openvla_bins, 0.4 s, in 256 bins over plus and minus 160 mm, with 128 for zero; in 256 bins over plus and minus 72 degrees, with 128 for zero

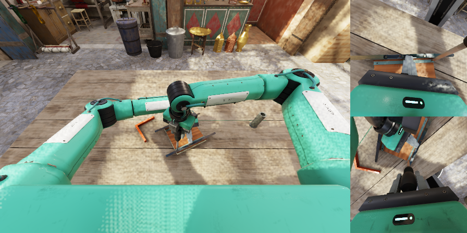R 13 71 522, -1 62 78, 87 39 -31, 37. L 81 131 659, 18 97 13, -97 20 -16, 0. Base. Head 0 52. Camera 648, 0 -61 -79

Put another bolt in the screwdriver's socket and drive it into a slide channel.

127 129 128 128 128 128 65 128 128 128 128 128 128 0 128 128 128 128 128
